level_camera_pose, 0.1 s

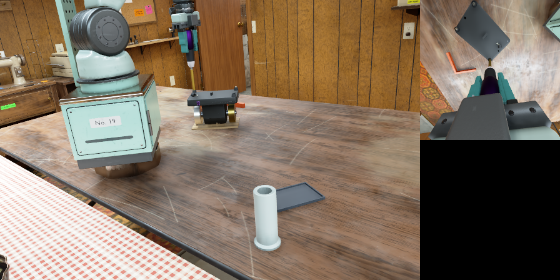R -89 129 1322, 0 100 0, -70 0 -71, 35. Camera 408, -4 35 94, 99 10 0
R478532581500600500430500429035

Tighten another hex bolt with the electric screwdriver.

R478532580500600500430500429000
